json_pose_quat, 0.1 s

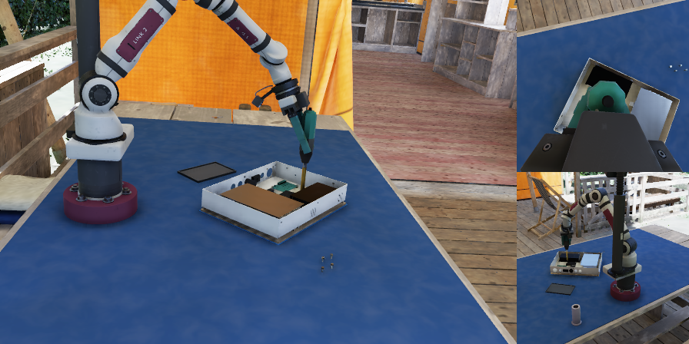R 502 94 160, 43 -17 -89, -35 -94 1, 34. Camera 283 -1167 557, 7 93 -35, 100 -5 8
{"arm": {"position": [0.502, 0.094, 0.160], "rotation": [0.047, 0.956, -0.173, 0.233], "gripper": 0.034}}

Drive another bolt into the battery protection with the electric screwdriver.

{"arm": {"position": [0.498, 0.096, 0.166], "gripper": 0.000}}
